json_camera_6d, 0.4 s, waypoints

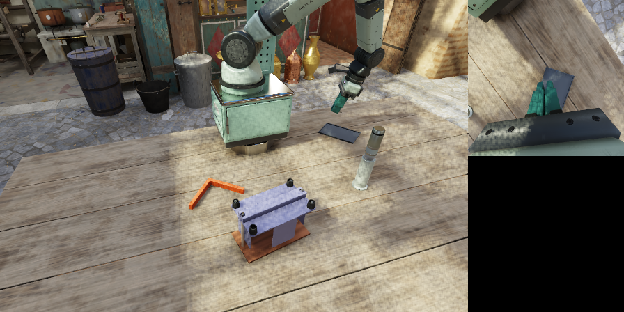R 407 -189 1060, -28 73 62, 17 -60 79, 6. Camera 618, -3 -80 -60
{"arm": {"position": [0.407, -0.189, 1.060], "rotation": [-0.945, -0.325, -0.045, 0.167, -0.596, 0.786], "gripper": 0.006}}

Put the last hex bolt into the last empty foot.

{"arm": {"position": [0.424, -0.205, 0.945], "rotation": [-0.750, -0.655, 0.093, 0.535, -0.518, 0.668], "gripper": 0.000}}
